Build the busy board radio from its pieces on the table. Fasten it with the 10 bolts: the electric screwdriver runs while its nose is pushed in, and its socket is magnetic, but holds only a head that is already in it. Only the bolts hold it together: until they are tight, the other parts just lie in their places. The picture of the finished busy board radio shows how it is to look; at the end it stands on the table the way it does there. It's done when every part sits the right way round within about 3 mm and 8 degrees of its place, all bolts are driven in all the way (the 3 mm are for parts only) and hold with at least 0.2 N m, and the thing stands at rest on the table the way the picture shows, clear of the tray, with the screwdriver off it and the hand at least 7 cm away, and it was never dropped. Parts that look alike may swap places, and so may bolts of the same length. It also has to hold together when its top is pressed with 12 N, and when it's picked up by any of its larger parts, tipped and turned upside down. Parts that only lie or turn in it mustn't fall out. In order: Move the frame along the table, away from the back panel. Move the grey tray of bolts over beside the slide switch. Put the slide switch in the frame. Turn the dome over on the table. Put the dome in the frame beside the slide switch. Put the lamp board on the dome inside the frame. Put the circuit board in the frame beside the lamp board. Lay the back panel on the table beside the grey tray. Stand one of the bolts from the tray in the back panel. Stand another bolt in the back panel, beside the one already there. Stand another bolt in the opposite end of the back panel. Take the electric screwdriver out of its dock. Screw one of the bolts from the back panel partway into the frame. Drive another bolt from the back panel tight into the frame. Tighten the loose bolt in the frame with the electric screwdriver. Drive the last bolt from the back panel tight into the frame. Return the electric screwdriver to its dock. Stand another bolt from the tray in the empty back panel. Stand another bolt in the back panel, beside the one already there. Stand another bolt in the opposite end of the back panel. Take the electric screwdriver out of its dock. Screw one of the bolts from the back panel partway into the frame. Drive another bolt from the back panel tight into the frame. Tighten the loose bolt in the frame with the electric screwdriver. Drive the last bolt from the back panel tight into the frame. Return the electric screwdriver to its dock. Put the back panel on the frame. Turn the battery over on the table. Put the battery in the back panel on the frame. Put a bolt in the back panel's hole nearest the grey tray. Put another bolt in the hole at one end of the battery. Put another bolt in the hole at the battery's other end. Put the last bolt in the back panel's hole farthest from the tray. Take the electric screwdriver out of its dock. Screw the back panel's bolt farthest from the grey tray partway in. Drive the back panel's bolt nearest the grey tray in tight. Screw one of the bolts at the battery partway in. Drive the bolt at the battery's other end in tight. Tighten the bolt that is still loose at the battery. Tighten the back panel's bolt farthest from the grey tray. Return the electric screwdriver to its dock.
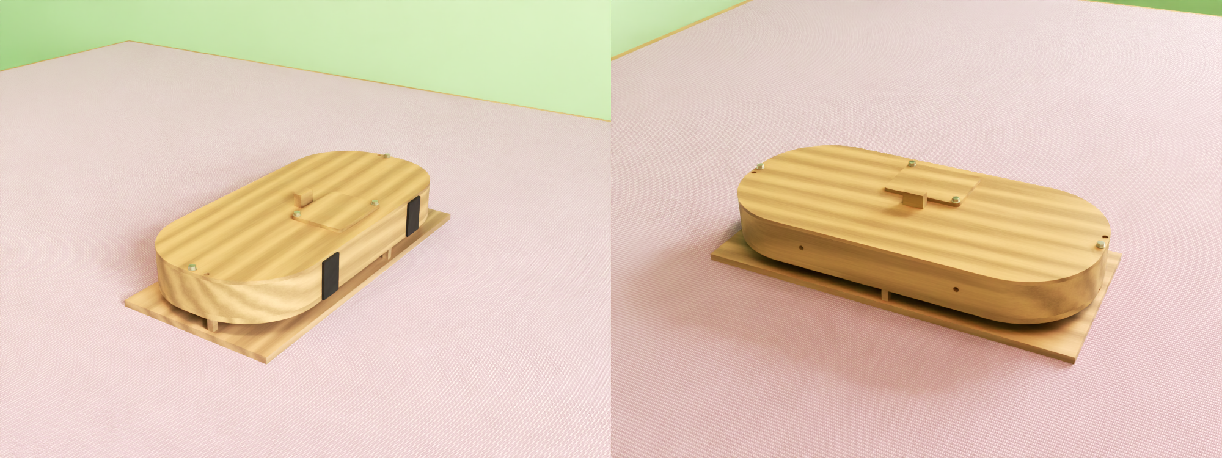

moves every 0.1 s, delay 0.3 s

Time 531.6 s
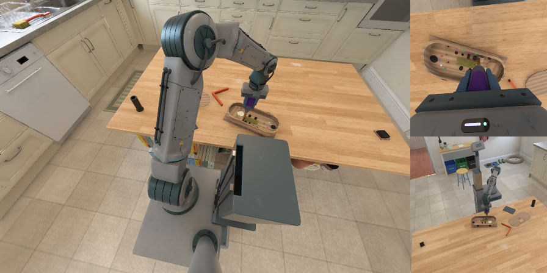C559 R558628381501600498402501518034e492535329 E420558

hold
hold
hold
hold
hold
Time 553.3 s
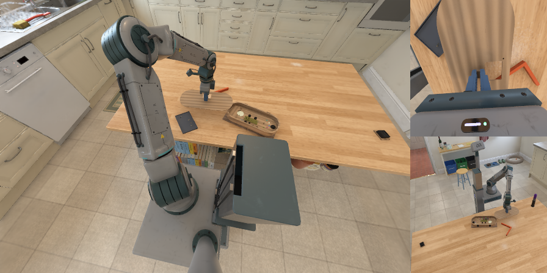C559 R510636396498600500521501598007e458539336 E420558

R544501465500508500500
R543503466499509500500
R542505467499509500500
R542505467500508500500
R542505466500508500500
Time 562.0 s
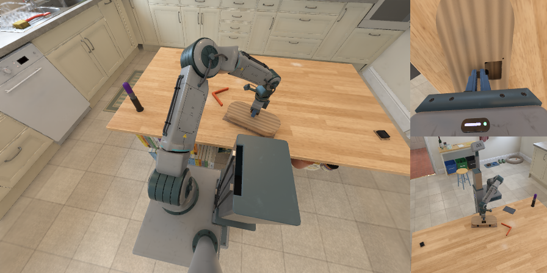C559 R573648377497600500553502585007e497555348 E420558

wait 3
R500500499500501500500
hold
R501500500
hold
hold
R500500500
hold
hold
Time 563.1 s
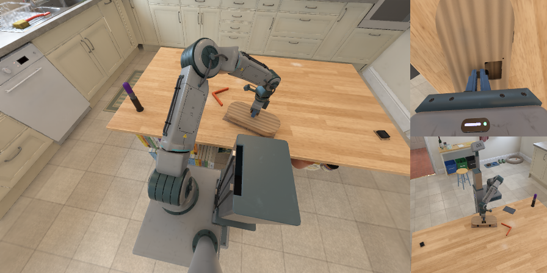C559 R573648377498600500553501585007e497555348 E420558

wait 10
R500500500500500500514
R500500500500500500513
hold
hold
hold
hold
R500500500
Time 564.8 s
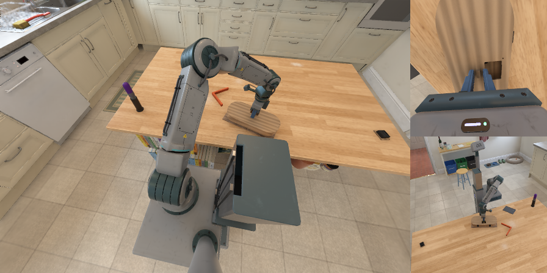C559 R573648377497600500553501585020e497555348 E420558

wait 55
R500496500
R499490501
R488483503500494500500
R473481505500486500500e478484493
R459482508500478500500
R451485511499473499540
R446488513499471499540
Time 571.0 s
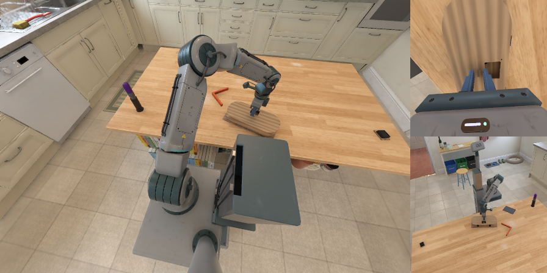C559 R569642378498600500545501589020e492551346 E420558

R444493514500470500540
R443496514500469501540
R444497513500469500540
R442497514500469500512
R442497514500469500500
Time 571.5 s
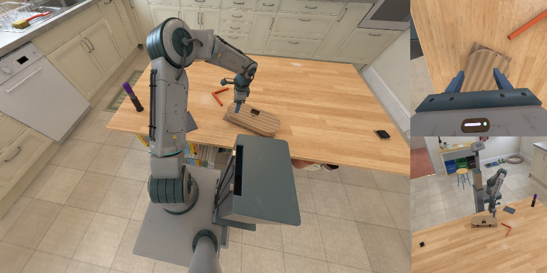C559 R542637387499600499495501600098e477540338 E420558

R444496513500470500500
R444495512500471500500
R450495511500474500500
R459495510500478500500
R472496507500484501500
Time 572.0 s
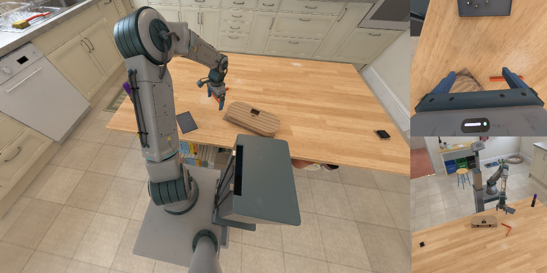C559 R515635395500600499448501586110e468535332 E420558

R482497504500490501500
R491498502500495500500
hold
hold
hold
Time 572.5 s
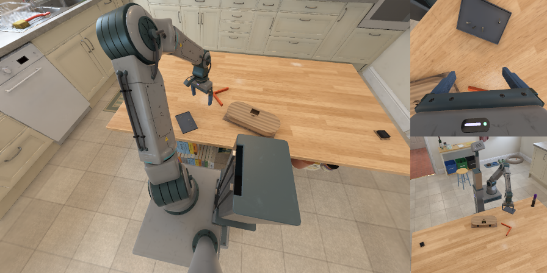C559 R498633400500600499425501566110e462533328 E420558

hold
hold
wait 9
B497500500
B493500500
B488500500
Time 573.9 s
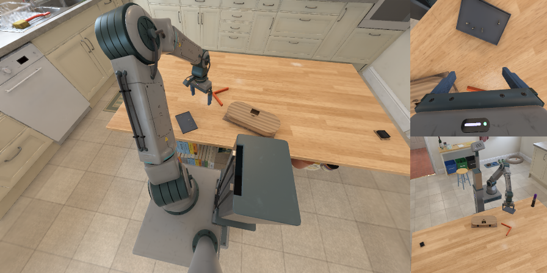C559 R498633400500600499424501566110e462533328 E420558

B483500499
R501500500 B478500499
B474500498
B469500498
R501500500 B464500498
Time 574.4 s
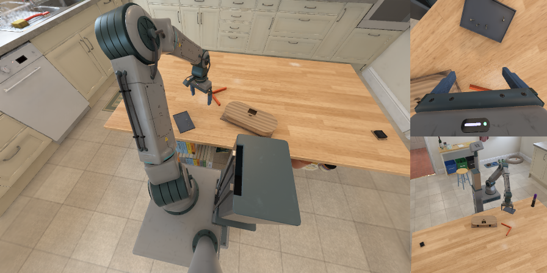C559 R498633400501600499424501566110e462533328 E420558

B460500498
B456500498
B452500499
B448500499
R499500500 B444500499
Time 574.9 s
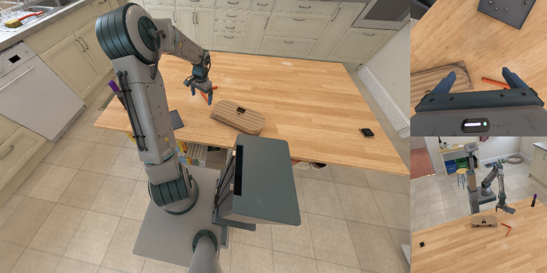C559 R498633400501600499424501566110e462533328 E420558

B441500499
B438500500
B435500500
B432500500
R500499500 B430500500
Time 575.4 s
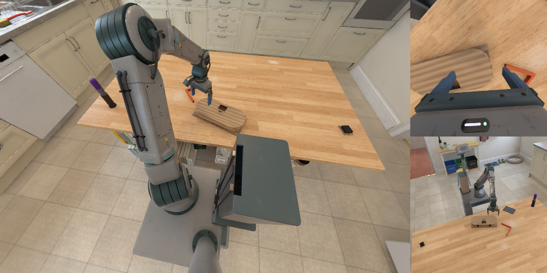C559 R498633400500600499424501566110e459533329 E420558

B427500500
B425500500
B424500500
B423500499
B422500499
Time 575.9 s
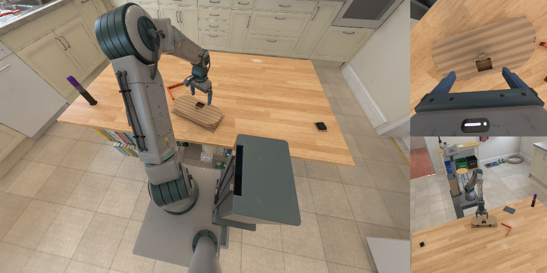C559 R498633400500600499424501566110e462533328 E420558

B421500499
B420500500
B420500500
B420500500
B421500500
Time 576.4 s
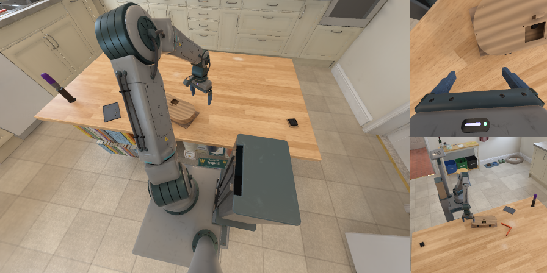C559 R498633400500600499424501566110e462533328 E420558

B422500500
B423500500
B424500500
B425500500
B428500500
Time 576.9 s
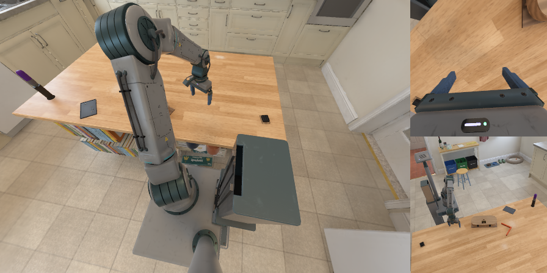C559 R498633400500600499424501566110e462533328 E420558

B430500499
B433500499
B435500500
B438500500
B441500500
